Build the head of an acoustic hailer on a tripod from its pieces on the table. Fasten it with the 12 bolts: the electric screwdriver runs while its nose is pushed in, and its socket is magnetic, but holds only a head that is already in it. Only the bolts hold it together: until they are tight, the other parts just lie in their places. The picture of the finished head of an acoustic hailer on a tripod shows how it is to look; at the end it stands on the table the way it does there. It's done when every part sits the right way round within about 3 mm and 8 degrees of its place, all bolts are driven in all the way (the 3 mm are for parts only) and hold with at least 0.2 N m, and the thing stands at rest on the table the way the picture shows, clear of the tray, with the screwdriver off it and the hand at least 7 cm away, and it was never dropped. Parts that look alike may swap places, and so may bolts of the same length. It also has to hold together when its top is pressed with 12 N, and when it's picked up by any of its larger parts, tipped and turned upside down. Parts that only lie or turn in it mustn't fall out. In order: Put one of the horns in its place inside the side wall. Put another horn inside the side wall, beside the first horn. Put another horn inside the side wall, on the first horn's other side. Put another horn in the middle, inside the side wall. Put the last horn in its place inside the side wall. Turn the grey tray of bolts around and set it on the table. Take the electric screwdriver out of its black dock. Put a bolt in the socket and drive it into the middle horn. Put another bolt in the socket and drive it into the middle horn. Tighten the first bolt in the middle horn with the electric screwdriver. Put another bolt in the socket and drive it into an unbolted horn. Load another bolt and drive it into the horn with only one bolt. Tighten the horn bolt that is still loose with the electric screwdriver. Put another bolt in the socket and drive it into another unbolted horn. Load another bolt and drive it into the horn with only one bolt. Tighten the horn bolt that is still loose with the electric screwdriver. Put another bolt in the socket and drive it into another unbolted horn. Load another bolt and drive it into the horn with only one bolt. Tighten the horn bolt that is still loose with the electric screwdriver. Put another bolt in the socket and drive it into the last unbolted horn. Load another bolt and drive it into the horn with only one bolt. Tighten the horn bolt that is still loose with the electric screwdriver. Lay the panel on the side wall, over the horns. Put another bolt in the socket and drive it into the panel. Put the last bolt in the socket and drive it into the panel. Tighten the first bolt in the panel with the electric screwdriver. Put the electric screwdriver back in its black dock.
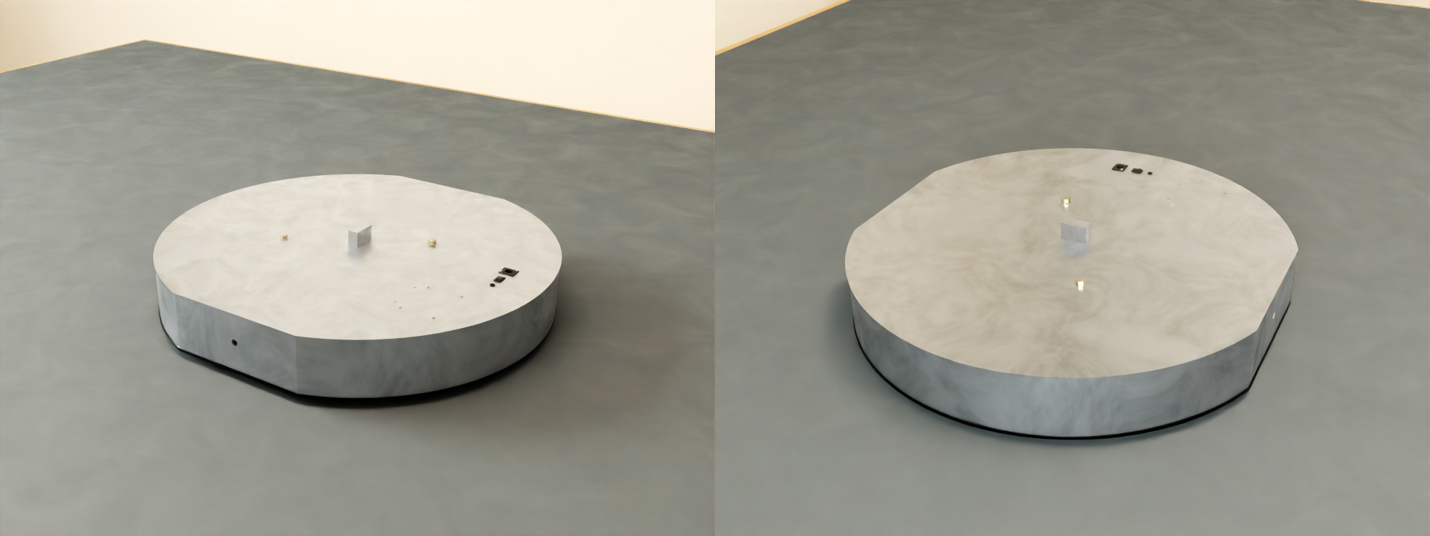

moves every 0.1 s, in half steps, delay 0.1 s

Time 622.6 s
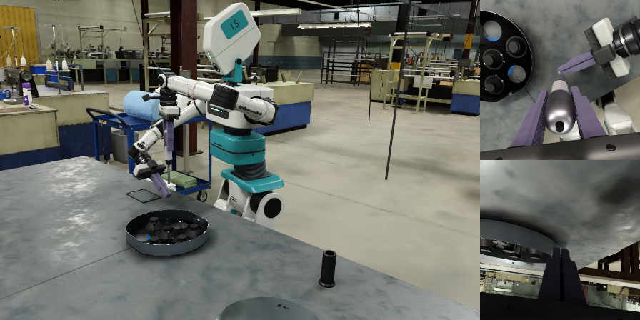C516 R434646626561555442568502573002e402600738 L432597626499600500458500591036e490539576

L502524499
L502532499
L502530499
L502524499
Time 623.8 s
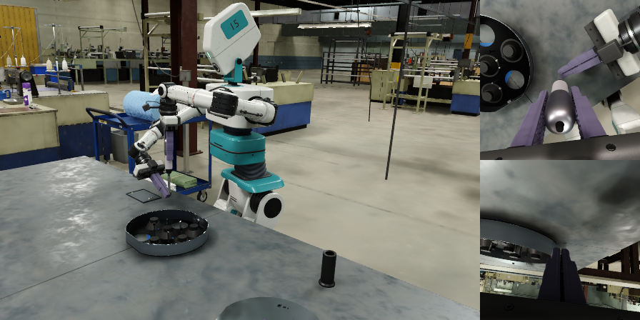C516 R434646626561555443568502574002e402600738 L433607626499600500467500594036e490544575

L496500500502514499500
L501500495502514499500
L505500497501514502500
L504500502500514500500
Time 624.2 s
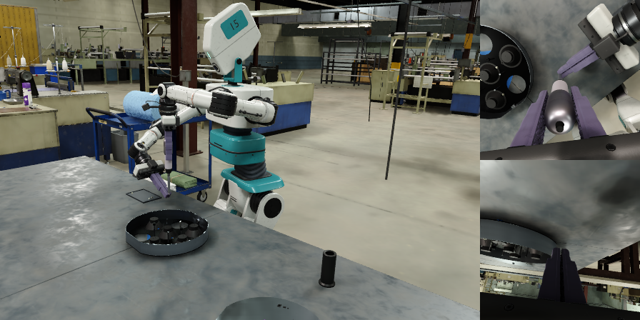C516 R434646626561555442568502573002e402600738 L433607626499600500479499598036e490544574

L498500504499514498500
L494500501500512500500
L498500497500512500500
L504500495500516500500
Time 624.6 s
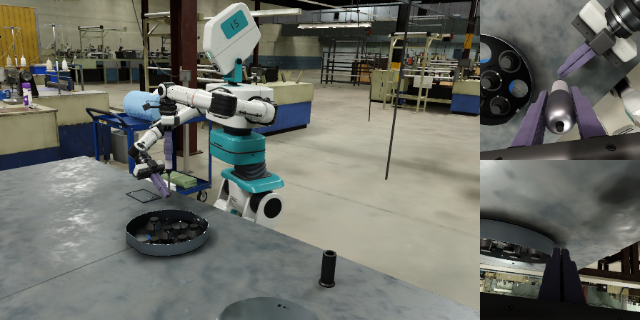C516 R433646626560555442568502573002e402600738 L432607626499600500488500599036e489545575

L505500497500534500500
L501500502500558500500e500500500
L499500503500572500500
L499498503500576500500
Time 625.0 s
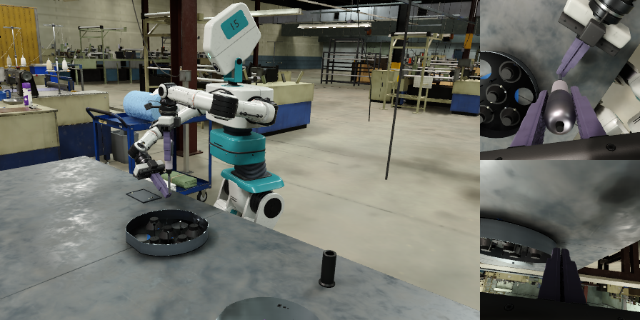C516 R434646626561555442568502573001e402600738 L433607626499600500521500598036e490545574

L501498502500576500500
L501498502500578500500
L501500502500578500500
L500500500500578500500
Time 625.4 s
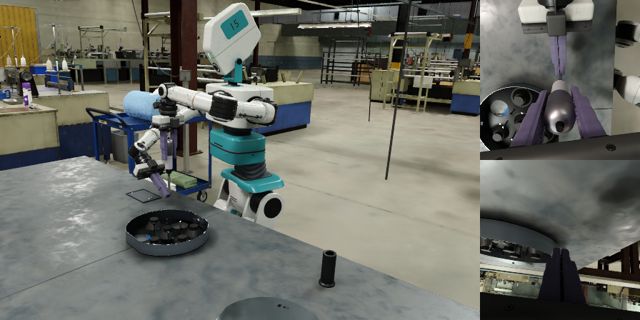C516 R433646626561555442568502573001e402600738 L434607626499600499572501570036e489548574

L500500500502576499500
L500498500502570499500
L501498502500536500500
L501498502500494500500e501492502
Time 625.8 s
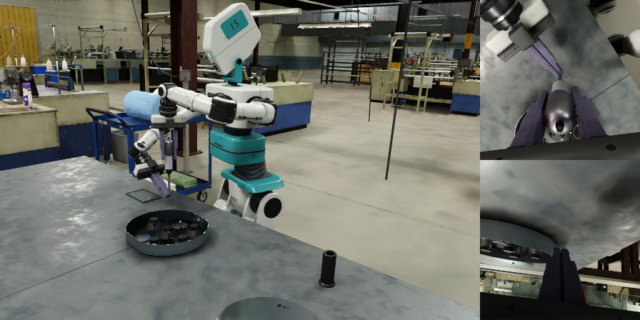C516 R434646626561555442568502573001e402600738 L434607626499600500597501525036e489549574

L500498500500480500500
L500498500
hold
hold
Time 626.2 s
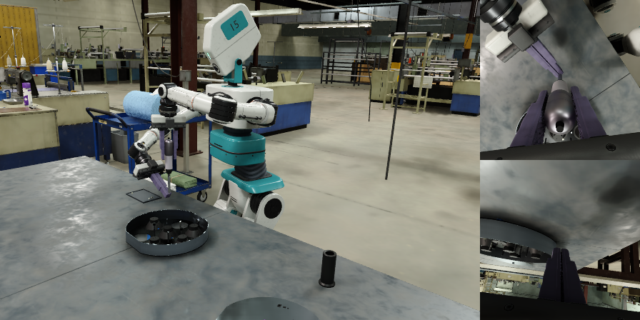C516 R433646626561555442568502573001e402600738 L434607626499600500594501533036e489548574

hold
hold
hold
hold
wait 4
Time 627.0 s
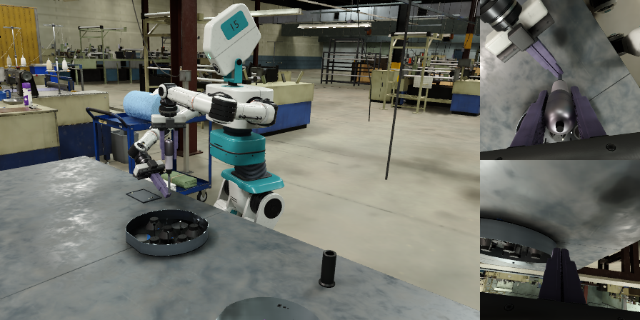C516 R433646626561555442568502573000e402600738 L434607626499600500595501533035e489548574

hold
hold
hold
hold
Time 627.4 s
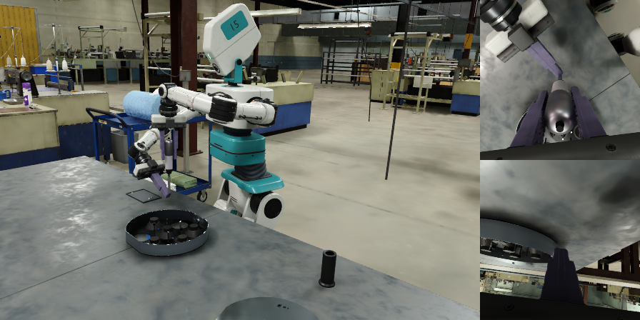C516 R434646626561555442568502573000e402600738 L434607626499600500595501533036e489548574

hold
hold
R502502499500500500522
hold
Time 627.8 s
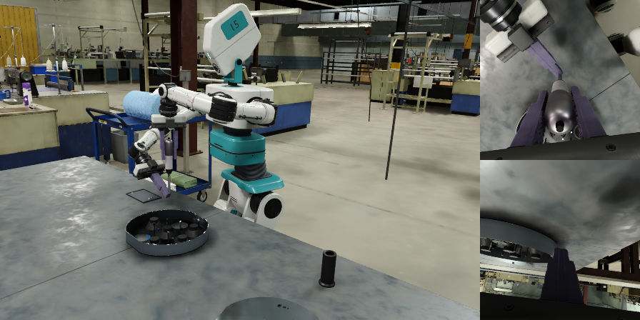C516 R433646626561555442568502573000e402600738 L434607626499600500595501533036e489548574

hold
L500498500502500499500
L500498500
hold
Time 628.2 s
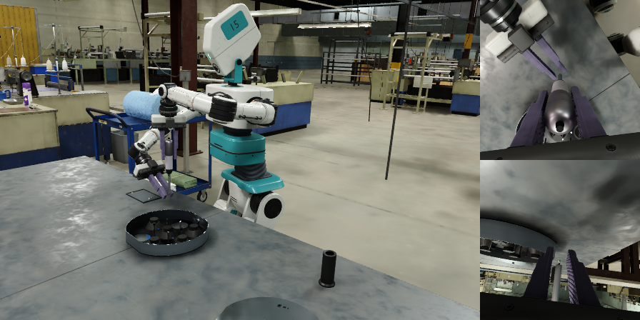C516 R434646626561555442568502573022e402600738 L434607626499600500595501533036e489548574

hold
hold
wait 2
R498498501 L500496500
R496498505 L500492500
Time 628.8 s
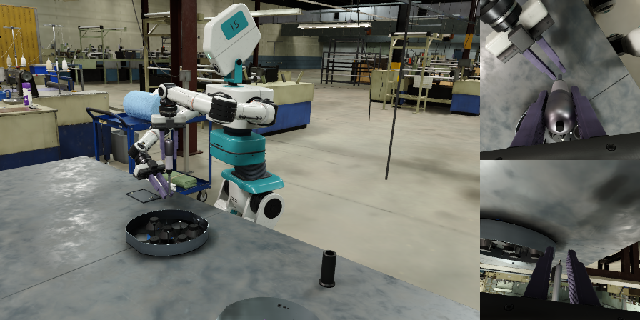C516 R434646626561555442568502573022e402600738 L434607626499600500595501533036e489548574

R492500510501500502500 L499488498
R486502515502504503500 L494484490
R477502520507512508500 L491482477
R469504530518524515500 L485484460
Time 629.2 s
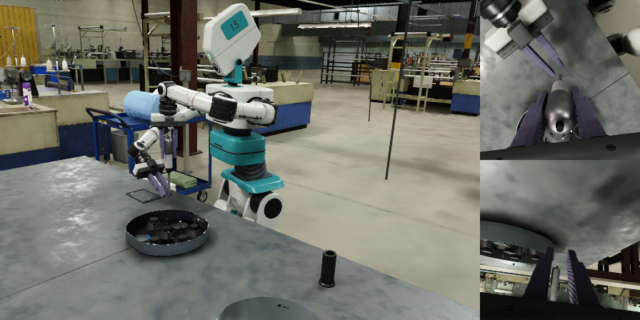C516 R431647628558557442570502572022e401598742 L433605625499600500595501532036e490547574

R464504538527536521500e472436542 L481488444
R463504540532544523500 L476492435
R466506544538548521500 L473494435498500501500
R465508546543554518500e488470491 L470498427
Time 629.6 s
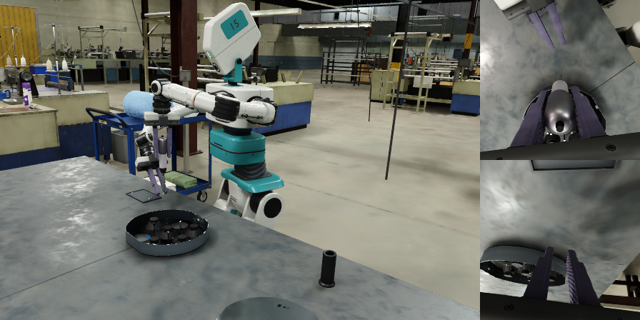C516 R423648638527579445589501546022e395584749 L428603611500600500595500533036e492547573

R461504549550562517503 L471502420
R464504549550570510500 L475514426
R467504543547574505496 L480530442
R477508539543578498500 L486544464
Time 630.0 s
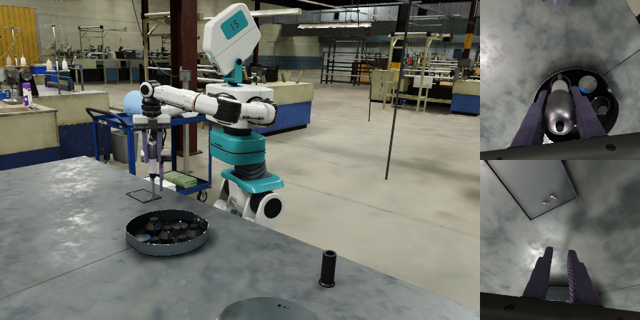C516 R416649646501594466600500504025e394580740 L422605596500600500595501533036e493550572

R484508533537580492490 L492550482
R491508528532582488500 L496544493
R493508527529582485500 L499532498
R496508525525582480500 L501518502
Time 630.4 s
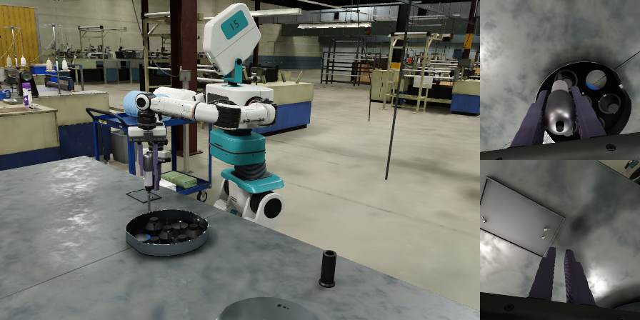C516 R412651653496600495584500446015e395581730 L421615592499600499595501532036e493555571

R498506524522582478495
R499506522518580475500
R500506519513580471500
R498510513507572473500
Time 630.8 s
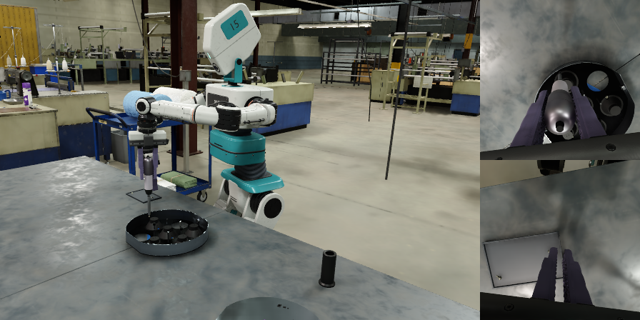C516 R411653658516599507537500407010e396584731 L421617593499600499595501532036e493555571

R499516510503562477500
R500522507502546485500
R499528503501528490503
R500526500499514494500
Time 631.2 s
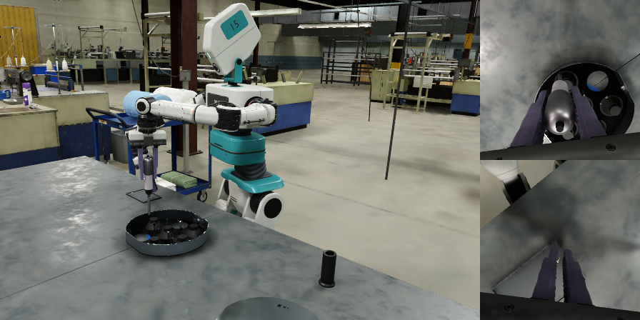C516 R410657660532595499495501400010e397589737 L421617593499600499595501532036e493555571

R500520500
R500512500500500500496
L500498500
hold
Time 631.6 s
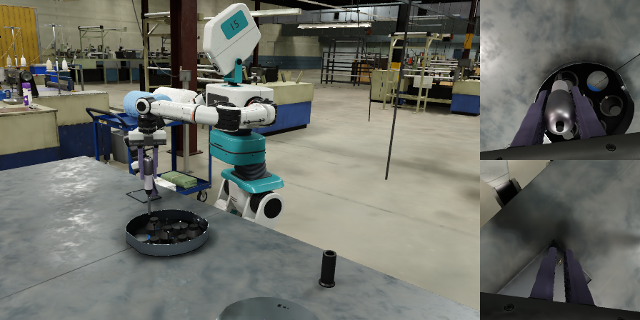C516 R410661660534594497491500400013e398591737 L421617593499600499595501532036e493555571

hold
hold
hold
hold
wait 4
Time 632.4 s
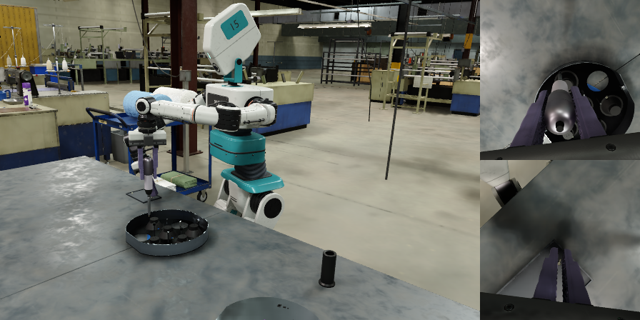C516 R410660660534594497492500400008e398591737 L421617593499600499595501532036e493555571

hold
hold
hold
hold
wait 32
